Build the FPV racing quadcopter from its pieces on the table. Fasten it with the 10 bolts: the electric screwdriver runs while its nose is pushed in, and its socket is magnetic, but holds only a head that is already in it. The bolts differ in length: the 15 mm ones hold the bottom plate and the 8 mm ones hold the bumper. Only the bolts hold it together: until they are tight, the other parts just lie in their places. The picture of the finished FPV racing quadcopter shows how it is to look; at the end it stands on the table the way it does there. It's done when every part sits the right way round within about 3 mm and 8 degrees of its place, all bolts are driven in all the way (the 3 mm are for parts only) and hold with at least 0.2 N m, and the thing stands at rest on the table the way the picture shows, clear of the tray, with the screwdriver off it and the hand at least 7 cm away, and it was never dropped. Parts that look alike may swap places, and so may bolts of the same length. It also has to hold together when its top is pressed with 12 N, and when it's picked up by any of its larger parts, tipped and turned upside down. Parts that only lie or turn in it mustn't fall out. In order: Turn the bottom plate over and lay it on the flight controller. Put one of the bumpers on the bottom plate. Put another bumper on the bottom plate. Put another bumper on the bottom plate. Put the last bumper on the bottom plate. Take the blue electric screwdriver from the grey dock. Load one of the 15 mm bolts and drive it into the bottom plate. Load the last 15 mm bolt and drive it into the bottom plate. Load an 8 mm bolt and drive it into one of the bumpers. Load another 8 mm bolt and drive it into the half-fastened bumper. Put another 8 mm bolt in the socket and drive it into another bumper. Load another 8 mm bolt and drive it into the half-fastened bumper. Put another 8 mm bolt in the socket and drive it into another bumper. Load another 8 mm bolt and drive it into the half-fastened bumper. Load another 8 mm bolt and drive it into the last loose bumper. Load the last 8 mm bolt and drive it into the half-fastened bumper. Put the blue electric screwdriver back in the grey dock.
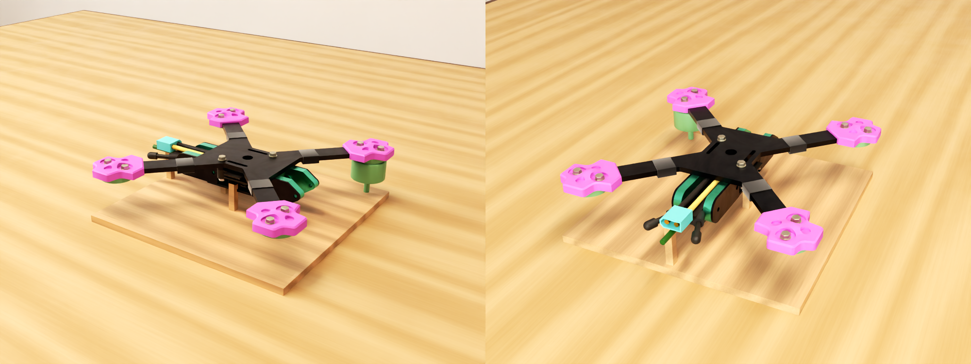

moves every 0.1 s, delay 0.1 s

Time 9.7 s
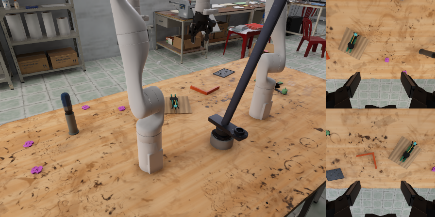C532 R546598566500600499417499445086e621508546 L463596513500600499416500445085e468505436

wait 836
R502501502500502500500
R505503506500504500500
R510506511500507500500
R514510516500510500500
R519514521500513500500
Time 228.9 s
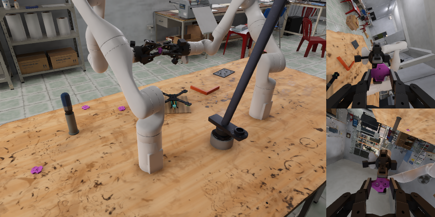C532 R494602545414490450544534417041e608547595 L491600541584500555518406472041e433529467

R500500499500500500490
R500500499500500500490
L500500501
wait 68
L500500501500500500515
hold
L500500501500499500517
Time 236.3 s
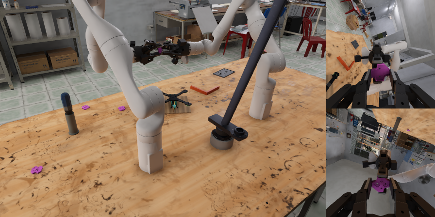C532 R494602545414490450544534417041e608547595 L491600541584500554518406472041e433529467

hold
L501500499500500500500
hold
R501500502 L499500499
R503500503 L497500498
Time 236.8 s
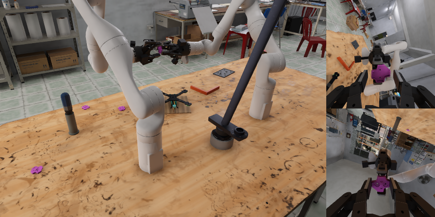C532 R494602544414490450544534417041e608547595 L492600542584500555518406472058e433529467

R505502504501500499500 L494500497
R508505504503500497500 L491500494
R511509506506499496500 L486500490
R514513507510499494500 L481502486500500501500
R515517508513499492500 L477505483500500503500
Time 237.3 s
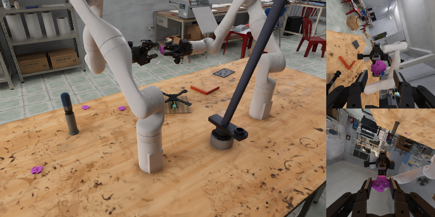C532 R498604546414495449546536419041e611544593 L488600539584500555518406472058e431528465

R517522508516498489500 L476509480500501505500
R518525508518496488500 L475514478500501507500
R518527508520495487500 L475520477500501510500
R517529507520495486500 L474526475499502513500
R517529506520494485500 L475531471499502516500
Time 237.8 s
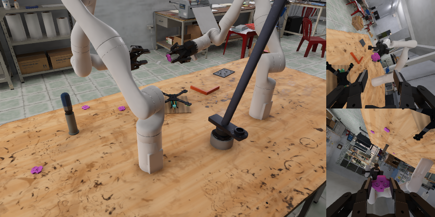C532 R507616551418526448557549434041e614530581 L475607528583509555528408472058e427527458

R518528507520493485500 L475534468499502517500
R517526506520492485500 L476534466498503517500
R516526507519491485500 L475533465498503517500
R516525507517491485500 L473532463498504517500
R517526508516491486500 L473531462498504517500
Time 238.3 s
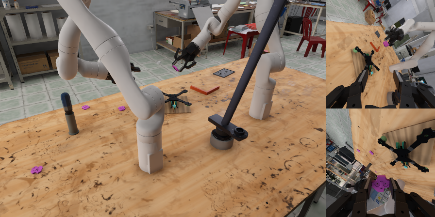C532 R516631554436562455577551462041e608519565 L462624511579534552553420472058e427525451

R517526508516490485500 L473529463498505517500
R517527507515489484500 L474528463498505517500
R514525506514489486500 L473527463497505517500e505494493
R512525505512490487500 L473525462497506516500
R510525504509493490500 L472521463497506516500
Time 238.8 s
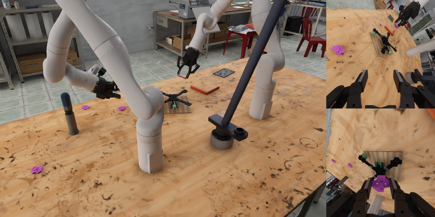C532 R525644559462586466592537490041e597516556 L448639490568558545572438470058e427522445

R508523502507495492500 L470518464497506515503
R506520500504497495500 L468515464496506515503
R503517499502498497500 L466513462496506516503
R503514499 L464510461496507516503
R501510499 L463508460495507516497
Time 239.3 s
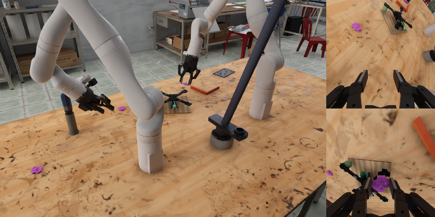C532 R528656560476593473597526502041e588519556 L432648470554577535583458464058e429519439

R500507499 L462506462495507515500e509494495
R500504500 L462505462495507515500
L461504462495508514500
R501501500 L461503461495508513500
L461504462494507512500
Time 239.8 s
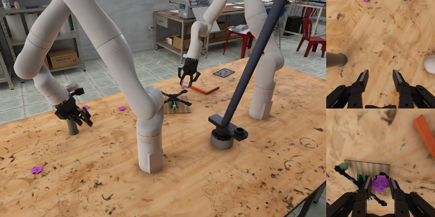C532 R529659560476593473597525502041e587520558 L412652449535591522587478455055e433517434

L461505463494507512500
L462507464494507512500
L463508463495506512500e494503497
L464509463495506511500
L465510464494506510500
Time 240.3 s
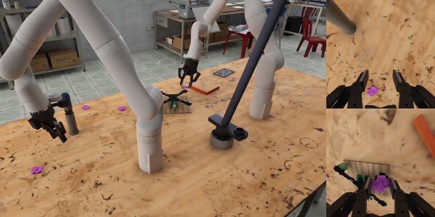C532 R529659560476593473597525502041e587520558 L392655429516598510584492446055e430517431

L470512470495505508500
L476513476496504507500
L481513482497504506500
L486513487497503504500
L491512492498501503500
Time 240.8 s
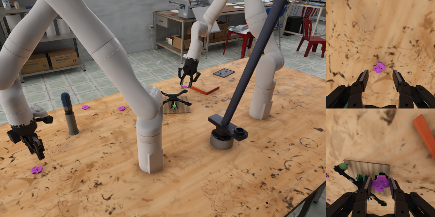C532 R529659560476593473597525502041e587520558 L377661413503600502579498439055e424521427

L496510497
L499506499
L500504500
hold
L500501500
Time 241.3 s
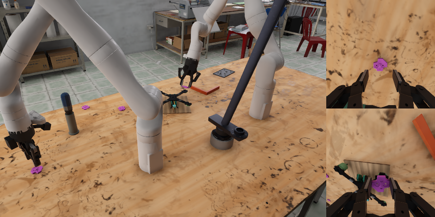C532 R529659560476593473597525502041e587520558 L375665411501600500578499438055e421523426

hold
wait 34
R500501500
R500503499
R500505499
R500506499501500500500
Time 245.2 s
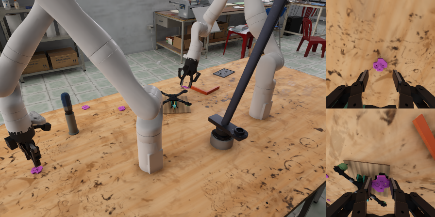C532 R529660560476593473597525502041e586520558 L375666411501600500578499438055e420524426

R500506500
R501505499
R500504500500501499500
R499503500
R499503499500500500500
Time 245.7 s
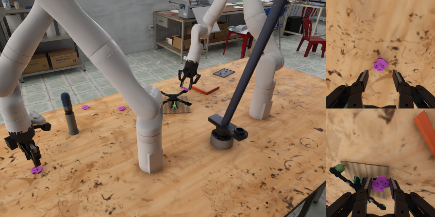C532 R529663560476594474597525501041e585522559 L375666411501600500578499438055e420524426

R499502498
R498501498
hold
R498500499
R498500499
